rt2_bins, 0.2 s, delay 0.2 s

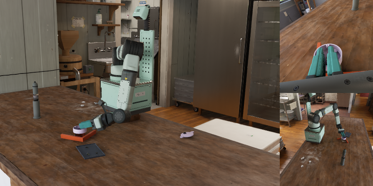R 395 135 72, 47 -82 -32, -87 -50 1, 11. Camera 1214 1442 597, -66 -71 -23, -74 68 1

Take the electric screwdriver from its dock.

0 129 128 132 128 128 128 225
